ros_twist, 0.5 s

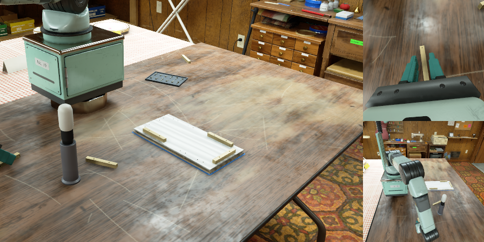R 180 -379 21, -14 69 -71, 98 20 0, 28. Camera 1155 -823 655, -57 68 -46, 75 66 5

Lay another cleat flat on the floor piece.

twist: {linear: {x: 0.001, y: 0.000, z: -0.001}, angular: {x: 0.00, y: 0.00, z: 0.00}}
gripper: {position: 0.001}
